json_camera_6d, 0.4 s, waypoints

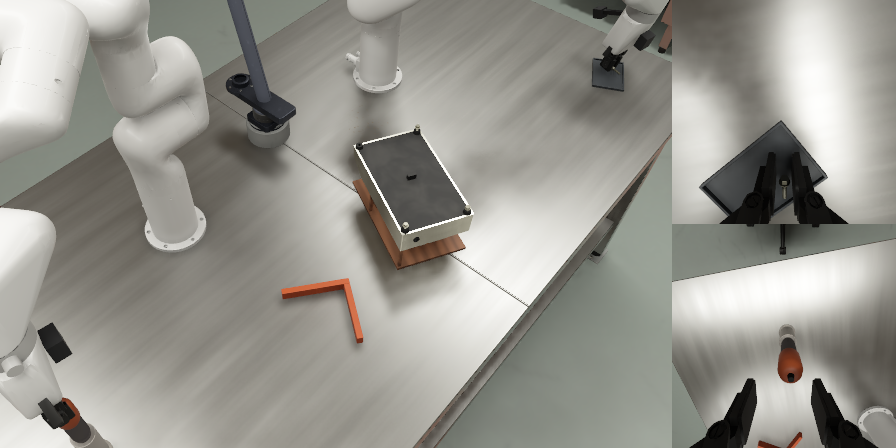R -383 231 859, 0 62 79, -63 -61 48, 55. L 709 -423 1654, -10 51 85, 81 -46 37, 16. Camera 1065, 0 -62 -79
{"right": {"position": [-0.383, 0.231, 0.859], "rotation": [-0.780, 0.493, -0.386, -0.626, -0.612, 0.484], "gripper": 0.055}, "left": {"position": [0.709, -0.423, 1.654], "rotation": [-0.579, -0.725, 0.372, 0.809, -0.457, 0.369], "gripper": 0.016}}

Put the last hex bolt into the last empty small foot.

{"right": {"position": [-0.383, 0.231, 0.859], "rotation": [-0.780, 0.493, -0.386, -0.626, -0.611, 0.484], "gripper": 0.055}, "left": {"position": [0.708, -0.422, 1.653], "rotation": [-0.580, -0.728, 0.365, 0.809, -0.461, 0.365], "gripper": 0.011}}
